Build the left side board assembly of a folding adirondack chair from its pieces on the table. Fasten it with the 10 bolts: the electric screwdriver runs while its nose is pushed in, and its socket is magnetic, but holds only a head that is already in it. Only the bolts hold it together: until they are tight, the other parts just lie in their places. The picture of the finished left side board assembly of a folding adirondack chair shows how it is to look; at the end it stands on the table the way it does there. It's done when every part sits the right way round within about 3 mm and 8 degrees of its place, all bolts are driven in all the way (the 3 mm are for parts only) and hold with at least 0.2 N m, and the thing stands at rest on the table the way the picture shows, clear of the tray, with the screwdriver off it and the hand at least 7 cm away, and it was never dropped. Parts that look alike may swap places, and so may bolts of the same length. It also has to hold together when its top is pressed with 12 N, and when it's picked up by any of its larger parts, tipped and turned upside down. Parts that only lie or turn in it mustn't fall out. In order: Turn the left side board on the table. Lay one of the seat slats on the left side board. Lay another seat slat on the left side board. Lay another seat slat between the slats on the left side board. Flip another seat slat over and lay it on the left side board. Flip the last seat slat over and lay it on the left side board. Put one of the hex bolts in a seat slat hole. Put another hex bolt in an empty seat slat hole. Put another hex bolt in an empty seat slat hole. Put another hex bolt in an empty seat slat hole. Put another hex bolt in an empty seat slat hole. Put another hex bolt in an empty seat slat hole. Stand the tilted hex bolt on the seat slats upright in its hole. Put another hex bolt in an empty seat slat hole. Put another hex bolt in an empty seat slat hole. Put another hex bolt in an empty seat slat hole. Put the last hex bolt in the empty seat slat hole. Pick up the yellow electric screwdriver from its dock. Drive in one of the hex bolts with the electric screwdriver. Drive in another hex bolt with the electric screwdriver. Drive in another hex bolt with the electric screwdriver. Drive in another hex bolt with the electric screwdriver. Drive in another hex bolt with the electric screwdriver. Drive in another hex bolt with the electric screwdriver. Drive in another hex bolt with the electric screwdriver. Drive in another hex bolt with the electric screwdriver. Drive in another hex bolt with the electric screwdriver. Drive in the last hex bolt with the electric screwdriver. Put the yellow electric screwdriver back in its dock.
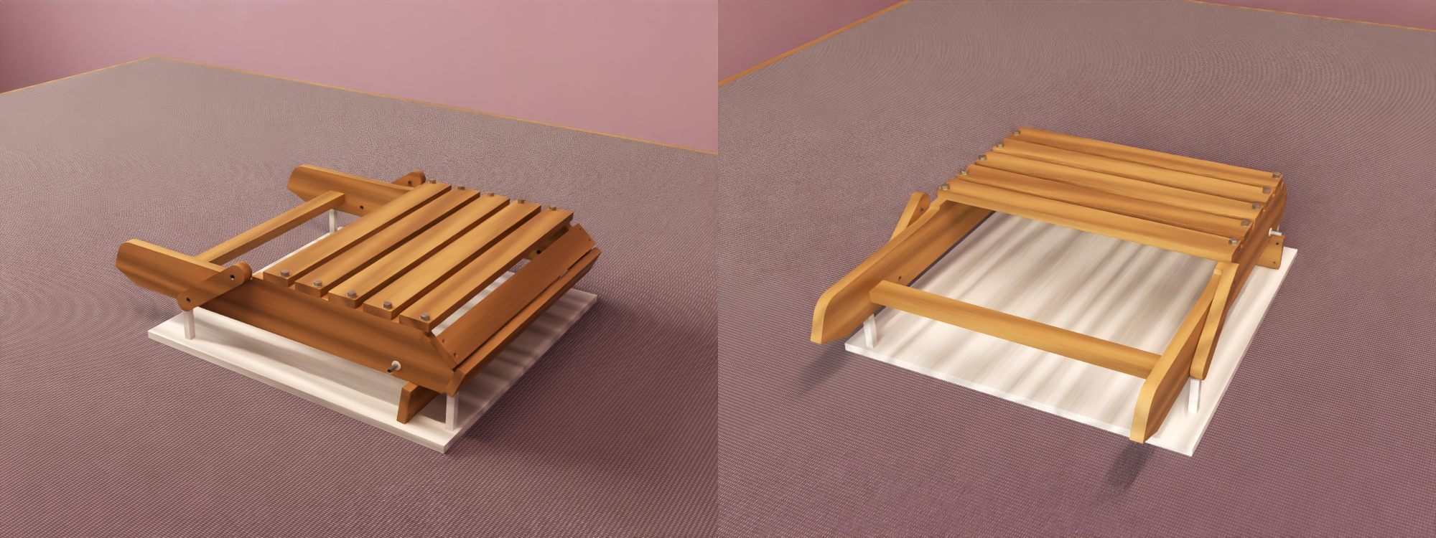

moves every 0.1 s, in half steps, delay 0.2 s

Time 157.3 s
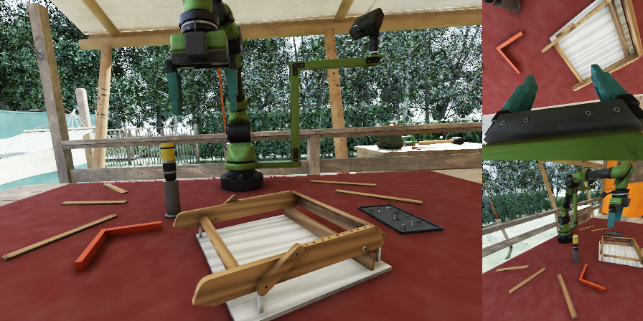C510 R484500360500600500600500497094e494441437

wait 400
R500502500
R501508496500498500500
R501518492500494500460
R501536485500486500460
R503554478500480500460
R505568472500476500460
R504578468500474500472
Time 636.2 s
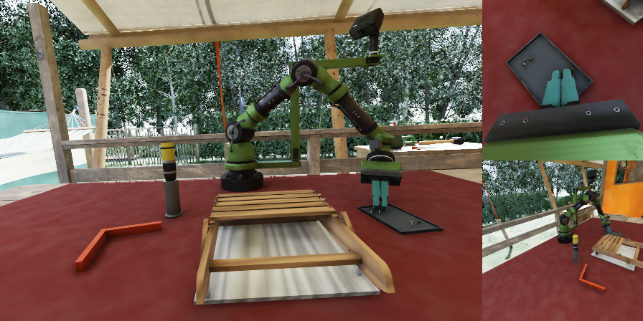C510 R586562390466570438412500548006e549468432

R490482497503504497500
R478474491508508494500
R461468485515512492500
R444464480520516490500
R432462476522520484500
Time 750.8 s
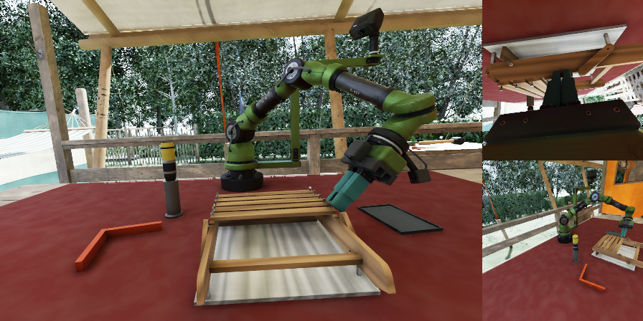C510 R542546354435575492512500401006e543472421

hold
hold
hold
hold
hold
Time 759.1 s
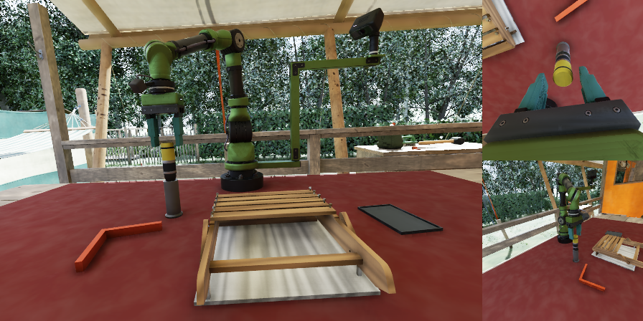C510 R450519402500600500400500509056e494435460

R500542500
R500530500
R498518499
R500510500
hold
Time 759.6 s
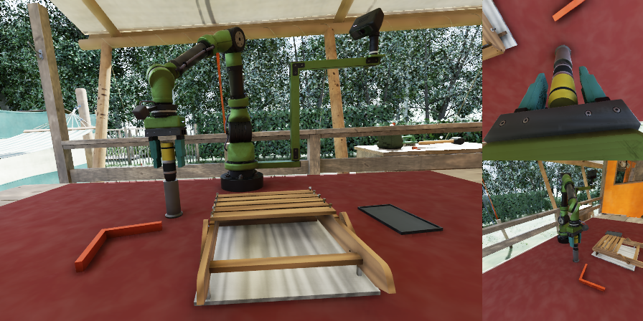C510 R450532402500600500400500509056e494436453

hold
R500500500500500500460
R500500500500500500460
R500500500500500500460
hold
R500500500500500500460
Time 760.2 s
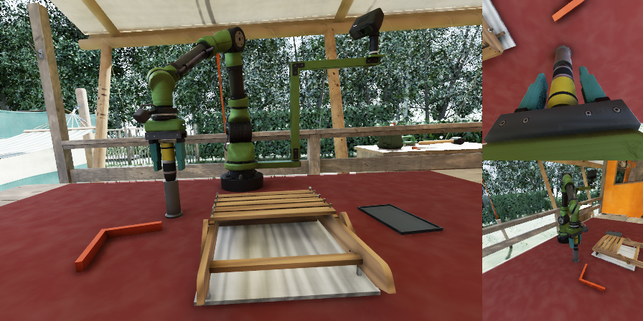C510 R450534402500600500400500509049e494436452

R501500498500500500490
R501500498500500500490
R501500498500500500490
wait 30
R501496498
R501492498501500498500
R501482498503500499500
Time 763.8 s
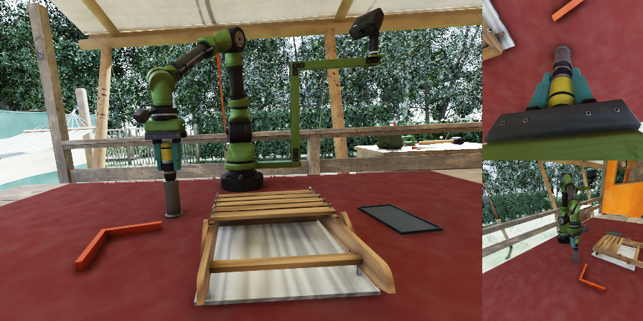C510 R450534402500600501400500509034e494436451

R500472500
R500462500502500501500
R500454500
R500448500
R500444500
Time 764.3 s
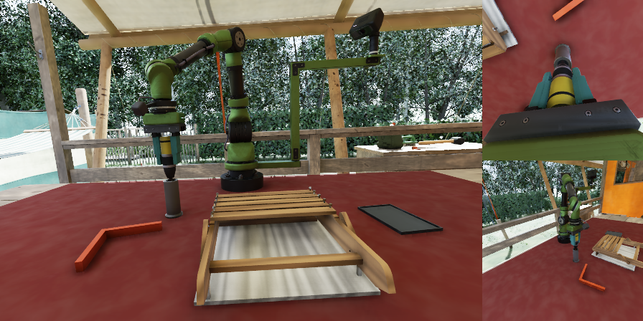C510 R450528401500600502400500509034e494436454

R501438498
R501434498
R500444500
R500460500
R506478496500498500500
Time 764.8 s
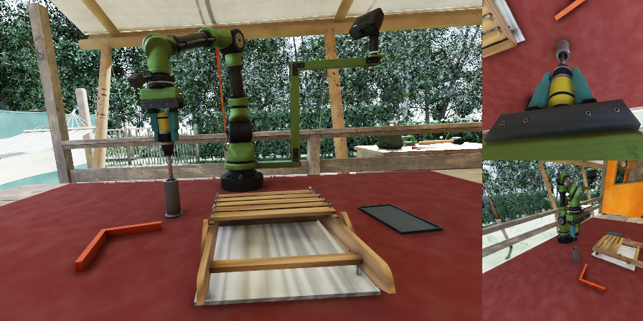C510 R450514401500600502400500509034e494435461

R514494490500492500500
R530500478500482500500
R550502468500472500500
R567504456500464500500
R577506449500458500500
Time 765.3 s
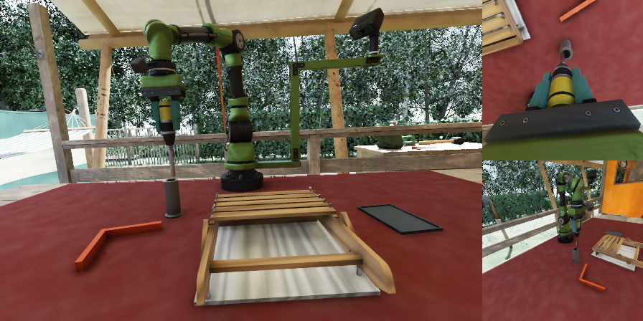C510 R452507400500600502400500504034e494435462

R583506445500454500500
R585504446501454498500
R574506453501460498500
R557510462500468500500
R538510474498478499500
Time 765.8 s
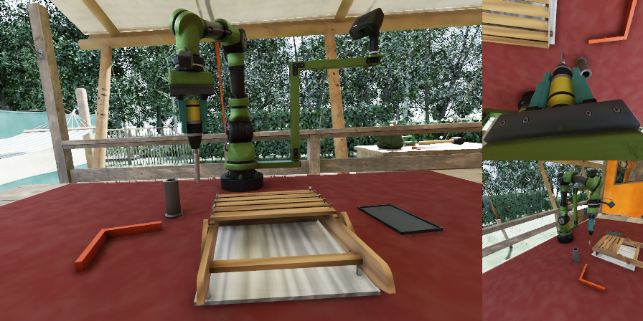C510 R474509385499600503407500463034e497435456

R521508488498488499500
R508504496
hold
hold
hold
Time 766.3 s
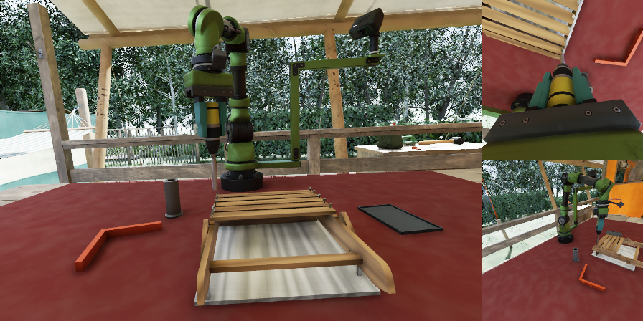C510 R483511379499600502415500447034e499436452

hold
R500498500
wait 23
R504502493
R509506484
R508506488
R502504494
R501504498
R500504500
